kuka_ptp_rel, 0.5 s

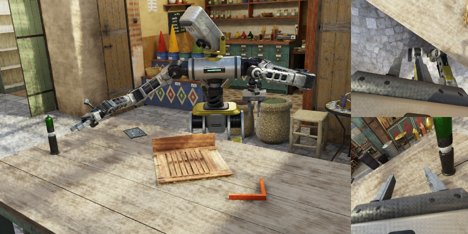R joints -14 55 25 87 -162 27 55, 464 -684 134, 80 -54 -28, -60 -76 -26, 70. L joints 72 56 -65 131 88 -104 -119, 332 199 152, 2 0 -100, -20 -98 0, 32. Torso joints 346. Base. Camera 1986 50 677, -94 -14 -30, -13 99 -6

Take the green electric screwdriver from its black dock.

R: PTP_REL {A1 22.65, A2 -20.65, A3 19.84, A4 -9.55, A5 -2.56, A6 0.38, A7 -50.62}
